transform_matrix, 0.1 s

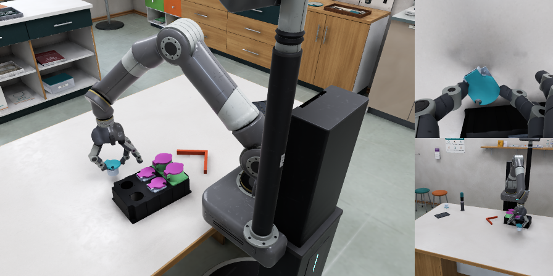R 597 191 79, 0 0 -100, -26 -96 0, 50, tips 0 -38 175, 30 94 177, 0 35 178, -30 94 176. Base. Camera -377 686 915, 57 -59 -57, -71 -70 1
matrix: 0.965 -0.264 -0.001 0.597 -0.264 -0.965 0.001 0.191 -0.001 -0.001 -1.000 0.079; gripper: 0.050; thumb: 0.000 -0.038 0.175; index: 0.030 0.094 0.177; middle: 0.000 0.035 0.178; ring: -0.030 0.094 0.176
base: 0.000 0.000 0.000

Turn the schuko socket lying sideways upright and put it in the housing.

matrix: 0.979 -0.203 0.000 0.590 -0.203 -0.979 0.019 0.192 -0.004 -0.019 -1.000 0.112; gripper: 0.035; thumb: 0.000 -0.024 0.172; index: 0.030 0.094 0.176; middle: 0.000 0.015 0.172; ring: -0.030 0.094 0.177
